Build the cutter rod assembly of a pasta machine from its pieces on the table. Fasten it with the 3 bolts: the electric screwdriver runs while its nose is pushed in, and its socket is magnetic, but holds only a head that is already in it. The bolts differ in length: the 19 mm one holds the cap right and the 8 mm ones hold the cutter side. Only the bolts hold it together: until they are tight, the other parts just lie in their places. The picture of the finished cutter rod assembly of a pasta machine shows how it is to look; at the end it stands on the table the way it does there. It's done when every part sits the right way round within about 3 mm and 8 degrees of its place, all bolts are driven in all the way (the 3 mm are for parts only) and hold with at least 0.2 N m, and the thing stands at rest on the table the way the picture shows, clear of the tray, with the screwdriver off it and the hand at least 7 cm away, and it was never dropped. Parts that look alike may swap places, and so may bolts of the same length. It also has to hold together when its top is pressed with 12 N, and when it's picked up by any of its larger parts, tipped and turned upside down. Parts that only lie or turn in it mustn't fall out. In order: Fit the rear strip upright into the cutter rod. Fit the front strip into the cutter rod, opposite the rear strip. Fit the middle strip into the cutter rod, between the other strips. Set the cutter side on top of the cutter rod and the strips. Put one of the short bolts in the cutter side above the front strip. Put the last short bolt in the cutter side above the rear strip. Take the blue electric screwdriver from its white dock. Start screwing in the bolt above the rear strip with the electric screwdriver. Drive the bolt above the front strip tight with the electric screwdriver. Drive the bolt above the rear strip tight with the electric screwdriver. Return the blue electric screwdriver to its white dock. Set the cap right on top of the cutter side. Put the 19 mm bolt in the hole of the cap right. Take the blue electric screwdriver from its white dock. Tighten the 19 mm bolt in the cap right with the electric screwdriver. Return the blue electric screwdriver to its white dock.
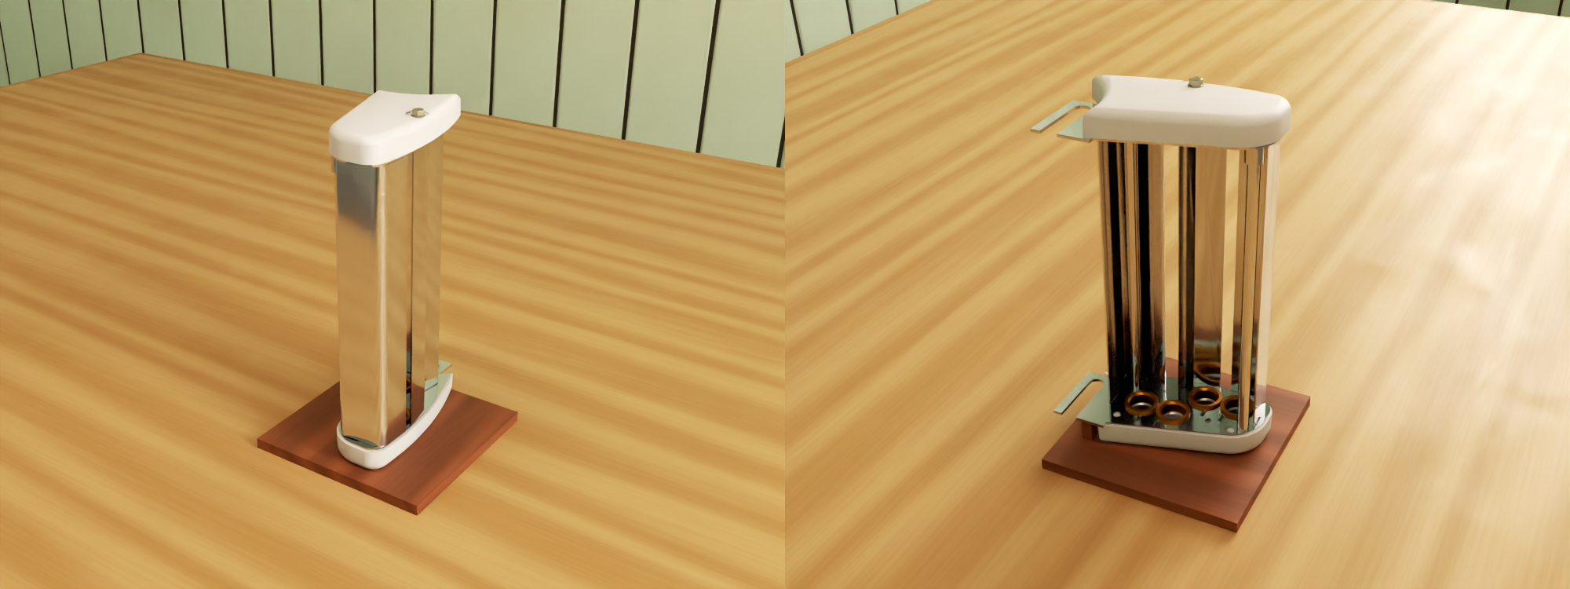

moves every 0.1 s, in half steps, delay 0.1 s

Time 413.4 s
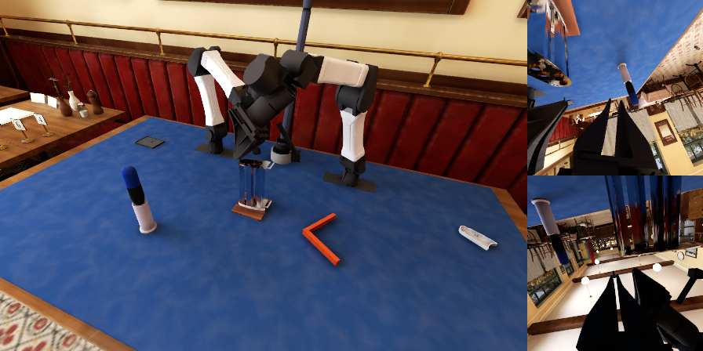C535 R487582411468507405594493468006 L485579381432573506455465418014

hold
hold
R502504498
hold
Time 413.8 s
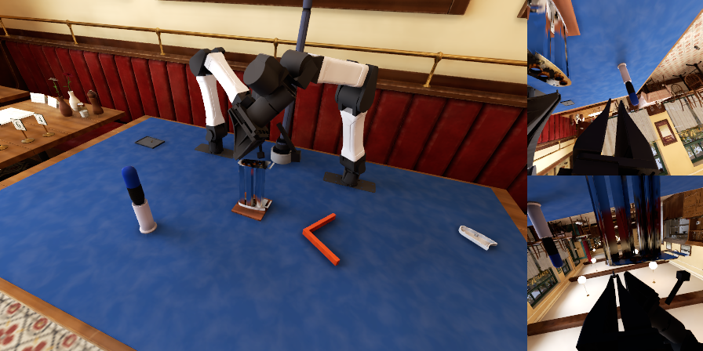C535 R489584410470505405595493470006 L485579381432573506455465418014

R500502500
hold
hold
hold
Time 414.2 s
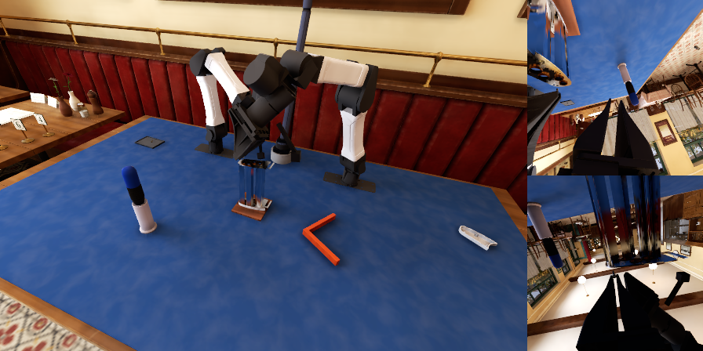C535 R489585410470505405595493470006 L485579381432573506455465418014

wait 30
R498504502498500500500
R498508502496498499500
R498506502
hold
hold
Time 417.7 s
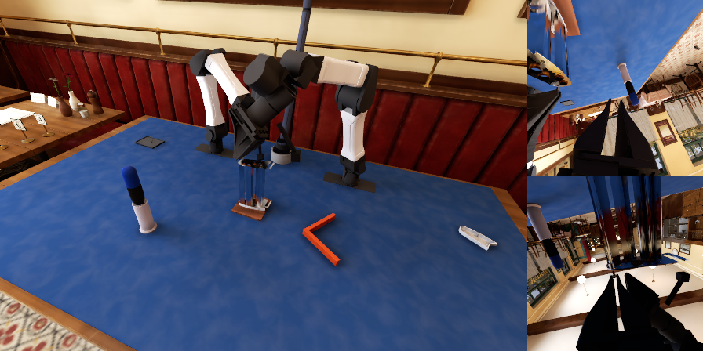C535 R489586410470504405595493470006 L485579381432573506455465418014

hold
R500500500
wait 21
R500500498
R500502498500500498500
R500504498
R500506498
hold
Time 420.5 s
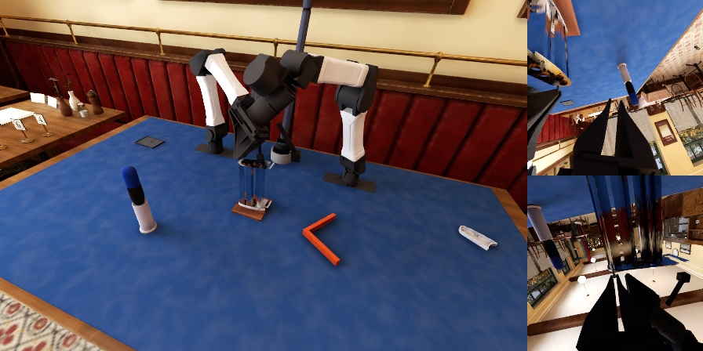C535 R489586410470504405595492470006 L485579381432573506455465418014

R502504498
hold
hold
hold
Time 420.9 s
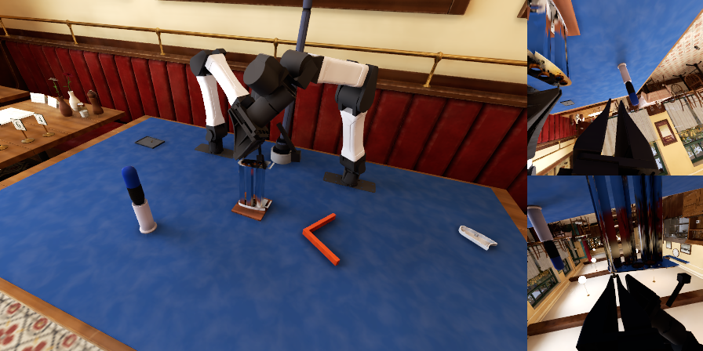C535 R489587410470504405595492470006 L485579381432573506455465418014

hold
hold
hold
hold
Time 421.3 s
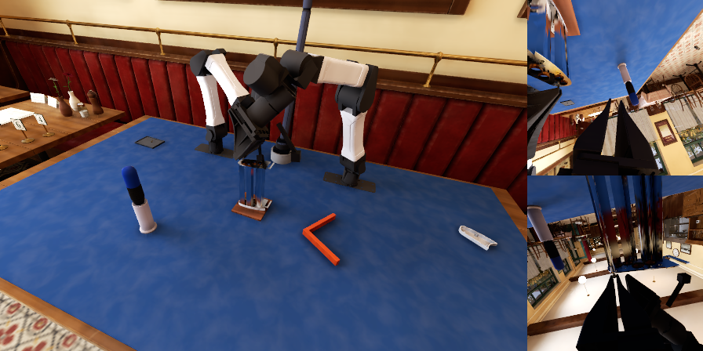C535 R489587410470504405595492470006 L485579381432573506455465418014

hold
hold
hold
hold
hold
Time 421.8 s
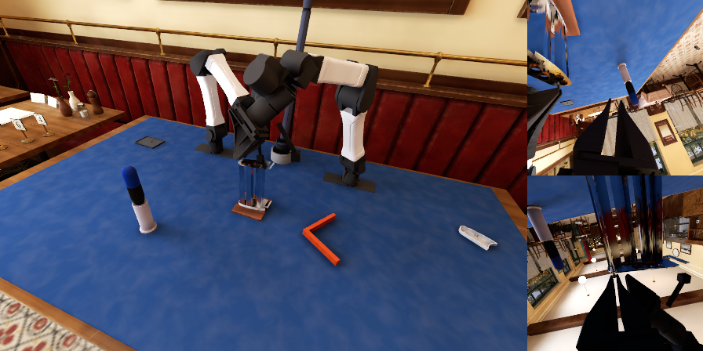C535 R489587410470504405595492470006 L485579381432573506455465418014

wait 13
R500500502
R500496502
R499494504
hold
R500500500
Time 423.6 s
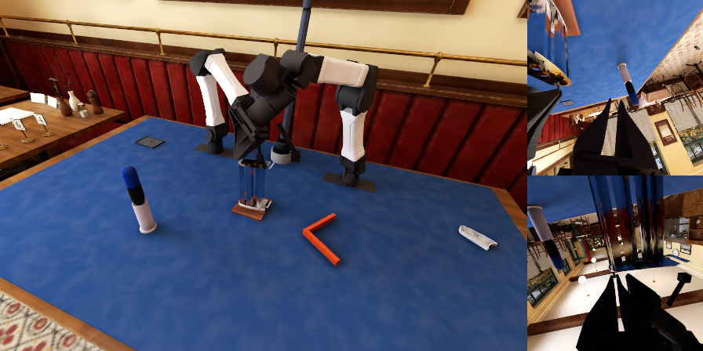C535 R489586411470504405595492470006 L485579381432573506455465418014

R502504500
R502506500
R502506500
R502504500
hold
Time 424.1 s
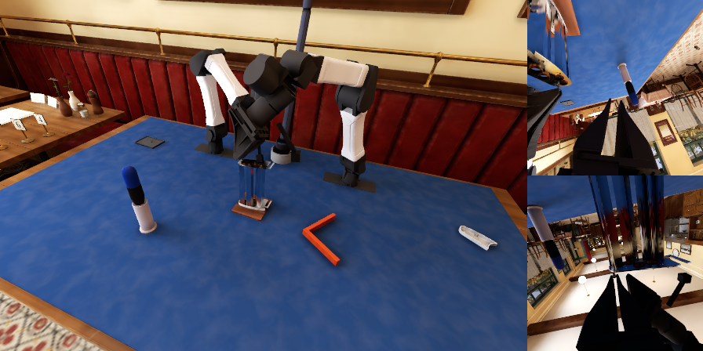C535 R489587411470504405595492470006 L485579381432573506455465418014

hold
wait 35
R502500500
R502498500
R502496500
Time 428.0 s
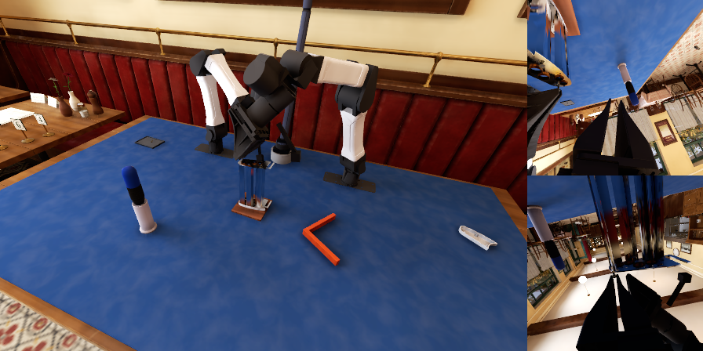C535 R489587411470504405595492470006 L485579381432573506455465418014

hold
R502500500
R502502500
R502502500
R502504500
hold
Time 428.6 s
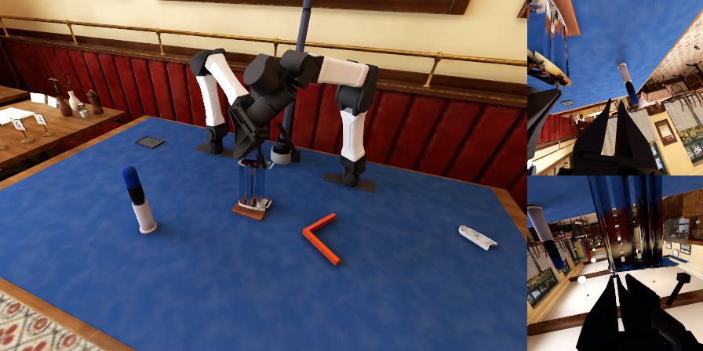C535 R489587411471504405595492470006 L485579381432573506455465418014

R500502500498502498500
hold
hold
hold
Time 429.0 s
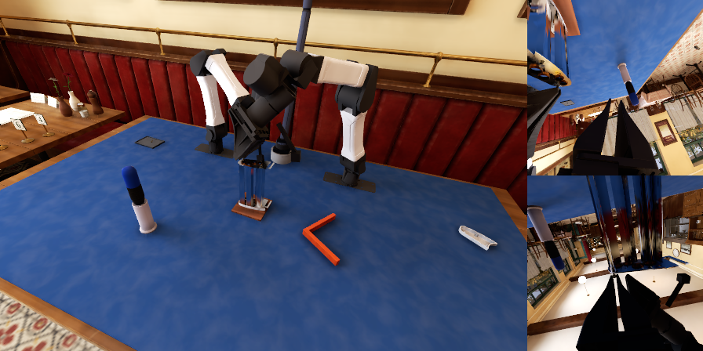C535 R489587411470504405595492470006 L485579381432573506455465418014

hold
hold
hold
hold
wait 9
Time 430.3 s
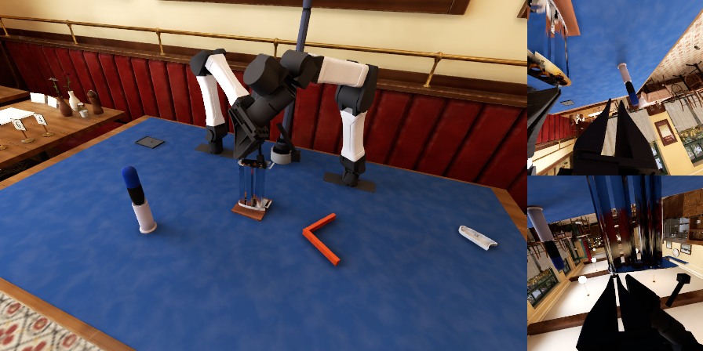C535 R489587411470504405595492470006 L485579381432573506455465418014

hold
hold
hold
hold
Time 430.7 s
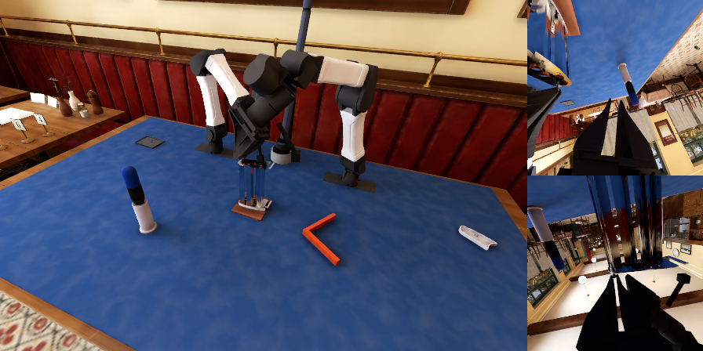C535 R489587411470504405595492470006 L485579381432573506455465418014

R500500500500500498514
R500500500500500498504
R500498500500500500495
hold
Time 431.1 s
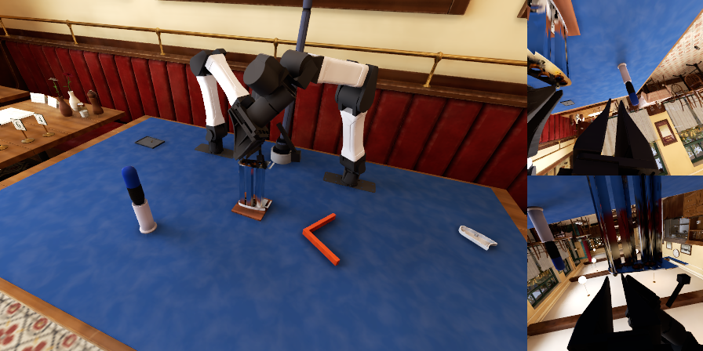C535 R489587411470505405595492470012 L485579381432573506455465418014

R500498500498500498496
hold
R502498500
hold
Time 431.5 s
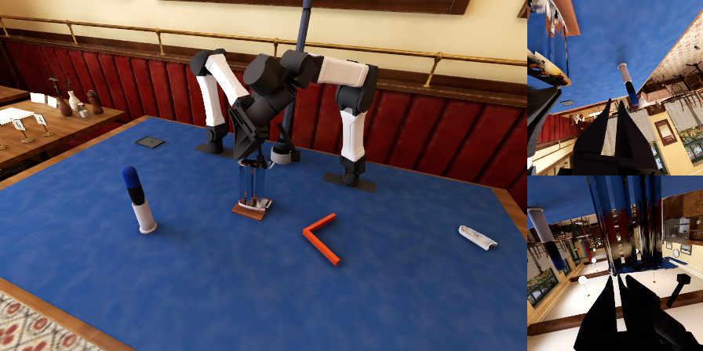C535 R489587411470505405595492470010 L485579381432573506455465418014

hold
hold
hold
hold
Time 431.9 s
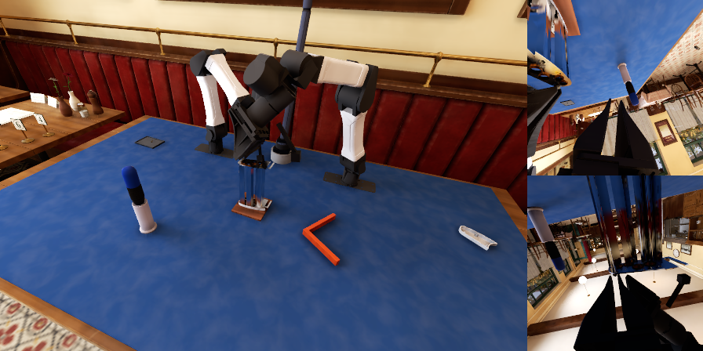C535 R489587411470505405595492470010 L485579381432573506455465418014

hold
hold
hold
hold
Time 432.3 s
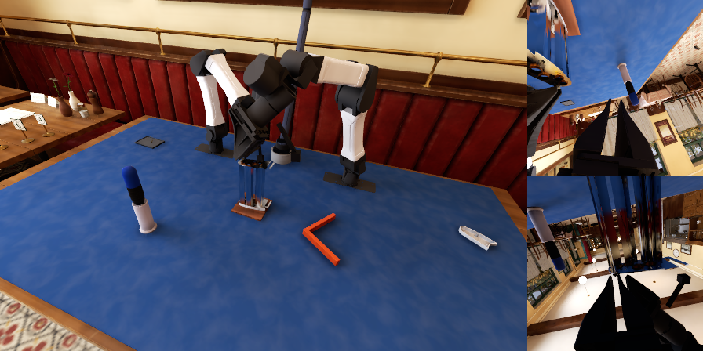C535 R489587411470505405595492470010 L485579381432573506455465418014

hold
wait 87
R501496506 L503504505506496499486
R505490517 L510512510519488498500
R506488530500502498500 L517520518536478495500
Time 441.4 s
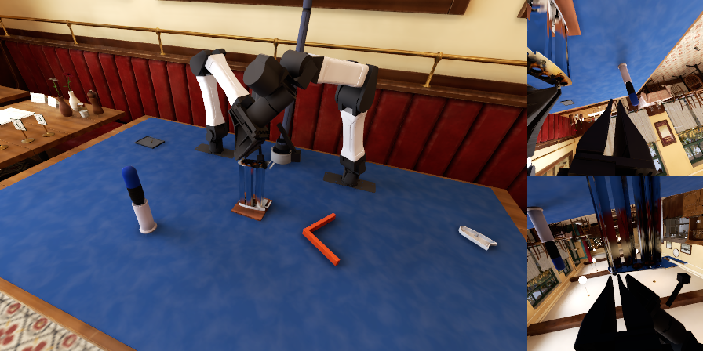C535 R490587412470505405595491470010 L486579382432573507457468415000

R508486538 L523524525553468492500
R492482539496506491500 L526526530561462490500
R460474535485512474500 L528526534568458487500
R430474514479516463500 L526518534568456486500
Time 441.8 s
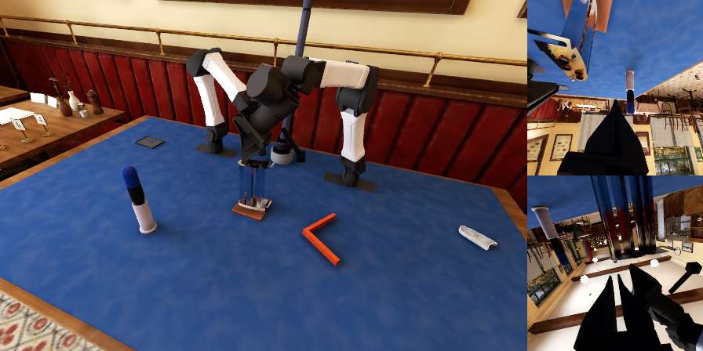C535 R488584419467504406593485467010 L490584387433572518478503403000

R413480484481518465500 L524514533568456486500
R407488458486518477540 L520510533569456484500
R403494445492518490540 L516506532567458483500
R400500443495516497537 L512500531567458483500
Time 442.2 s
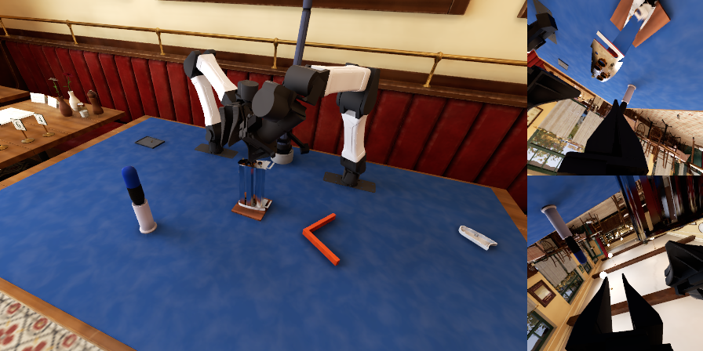C535 R471581413456500410585468459045 L494585392434569529507545411000

R399504444496514499500 L508496528567458481500
R397508446499512504500 L505496526567458481500
R396508450503510507500 L500496520565460481500
R396508452506504511500 L496498518561464482500
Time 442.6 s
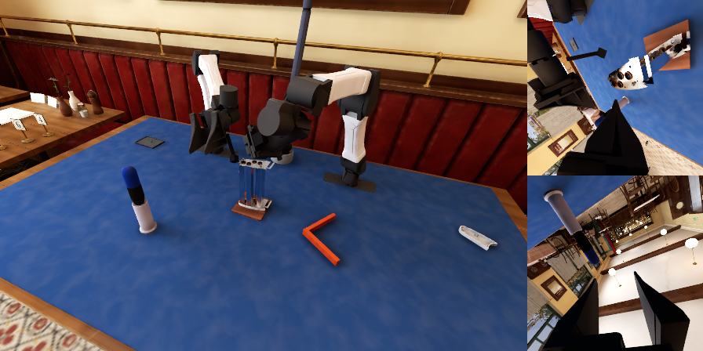C535 R451582403449499414582469452060 L495585397433563539535574442000

R397510456509496514500 L491498514550470486500
R401520457514486519500 L489504512537478489500
R406534460521476525500 L487510514524486493500
R414542460525470526500 L489510512515492495500
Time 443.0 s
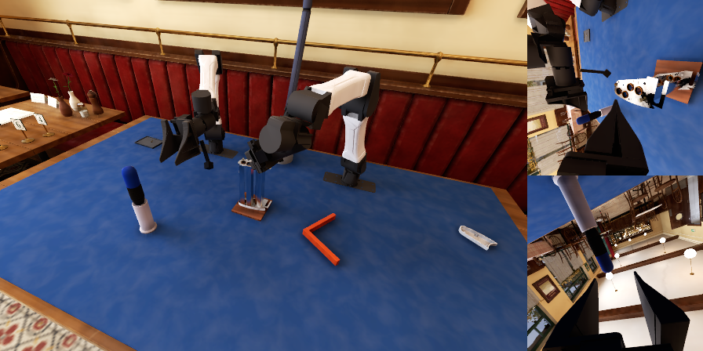C535 R433586395456502410589484457060 L494586400431558544549582469000

R423544458522468523500 L492504509
R437540456517472518500
R457528461510482512500
R476514468505492507500
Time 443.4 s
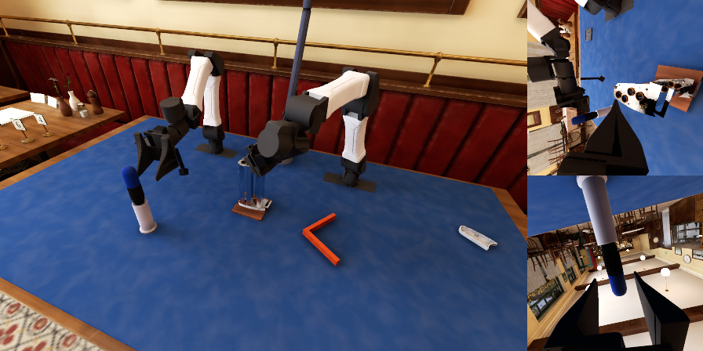C535 R421594388473509404596499472060 L493587401431557545550582472000

R487506483
hold
hold
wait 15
R499498494
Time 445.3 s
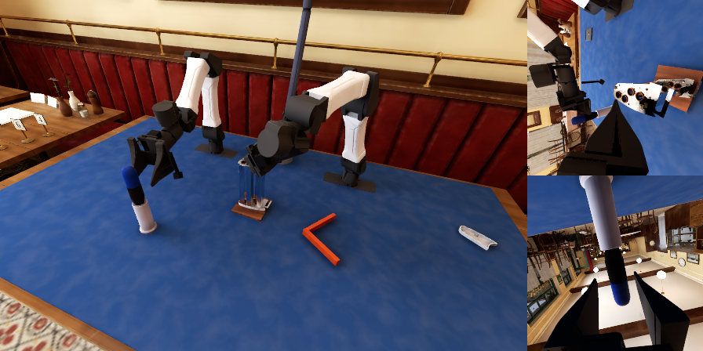C535 R420595386473509404596500473060 L493587401431557545550582472000

R496500481
R490502467
R488502459500500502500
R488502457
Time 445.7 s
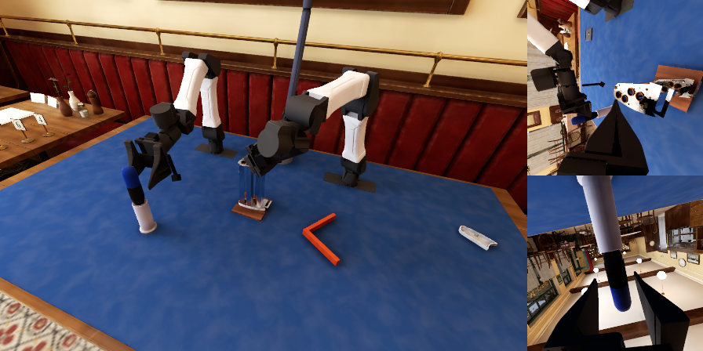C535 R418595381473510404596500473060 L493587401431557545550582472000

R490502461
R493502466502500500500
hold
R498502491
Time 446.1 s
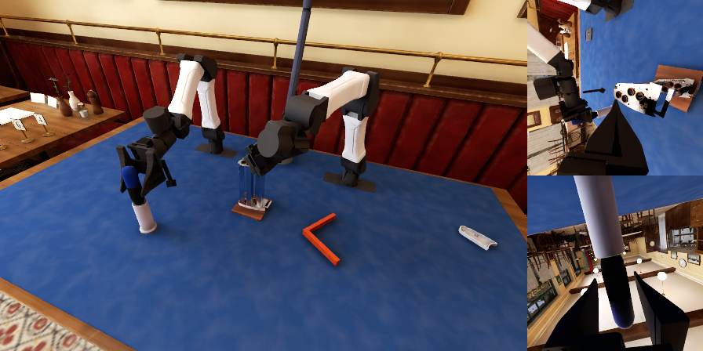C535 R417595375473510404596500473060 L493587401431557545550582472000

hold
hold
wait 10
R498502500500502500460
R498502500500502500460
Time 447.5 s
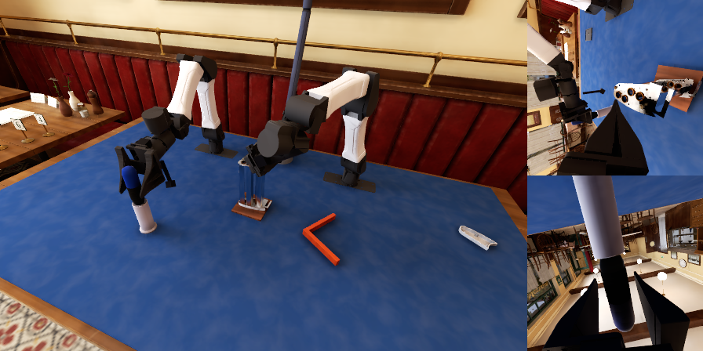C535 R417596375473510404596500473056 L493587401431557545550582472000

R498500500500500500460
R498500500500502502466
hold
hold
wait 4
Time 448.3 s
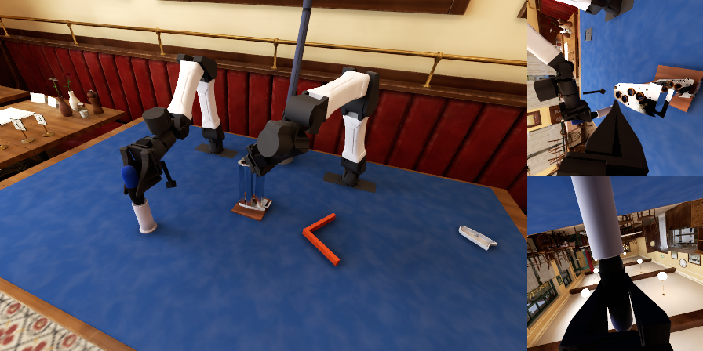C535 R417596375473510404596500473034 L493587401431557545550582472000

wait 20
R498480498
R499454496498500502500
R497418493493500503500
R498382489487500503500
R498356489483502505500
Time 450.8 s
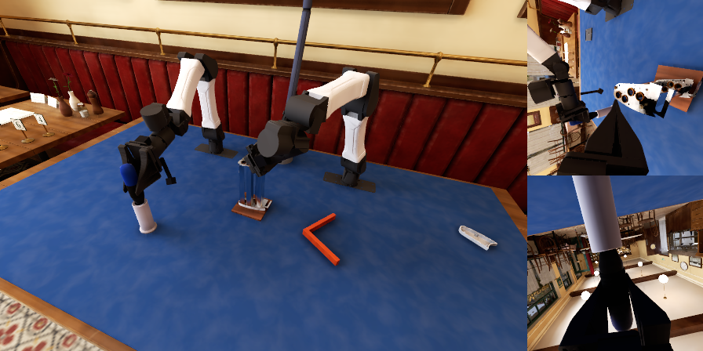C535 R417590375473513405596500473034 L493587401431557545550582472000

R500342492483502505500
R503340496483498503500
R511344498484496501500
R542364496483484494500
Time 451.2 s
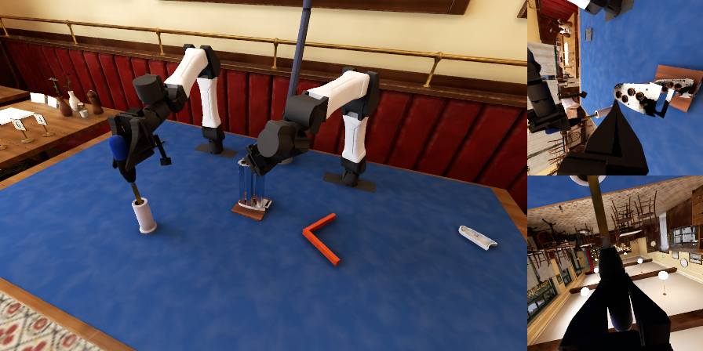C535 R418568374473510404596499473034 L493587401431557545550582472000

R574384497480474486500
R602404501480464478500
R617412506482460476500
R618414514482460476500
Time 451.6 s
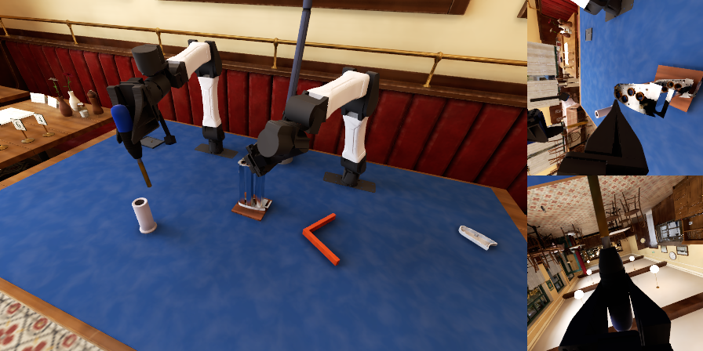C535 R432553374490509401599488489034 L493587401431557545550582472000

R614416520484460476500
R611416527485460474500
R609416535487458473500
R607420545489458473500
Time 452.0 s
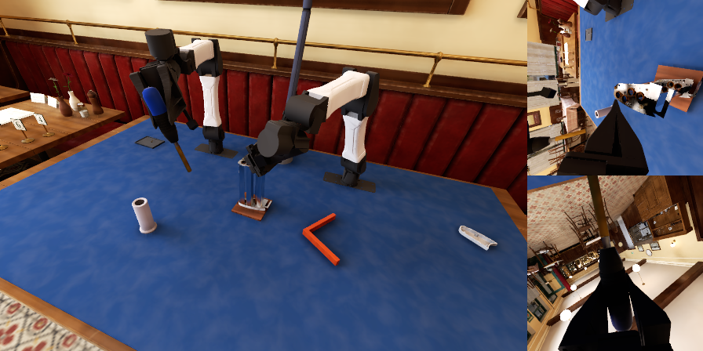C535 R452544378516506401595472514034 L493587401431557545550582472000

R608422553493458474500
R597428555494462478500
R587434553494466480500
R567444542493474484500
